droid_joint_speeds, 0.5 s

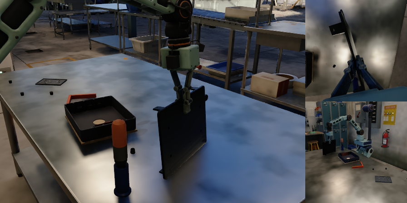R joints 0 39 2 72 -9 67 -13, 633 -28 182, 3 -13 -99, 30 -95 13, 3. Torso joints 280. Base. Camera 83 -619 532, 55 75 -38, 81 -59 -1

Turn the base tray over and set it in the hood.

[0.00, -0.03, 0.00, -0.08, 0.01, 0.11, -0.01, 1.00, 0.000, 0.000, 0.000, 0.000]
